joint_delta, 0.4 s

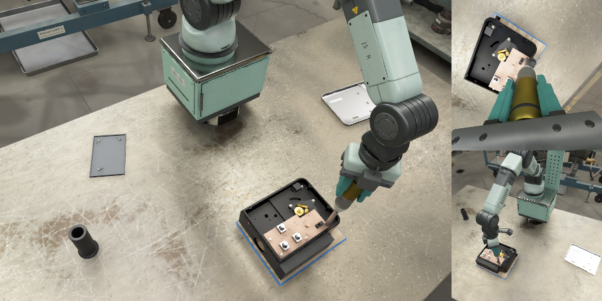R joints -8 42 -12 87 10 52 43, 546 -31 235, 0 0 -100, 78 63 1, 33. Camera 662 -489 829, -46 40 -80, 57 82 8

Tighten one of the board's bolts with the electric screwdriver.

R499504501503501493500490
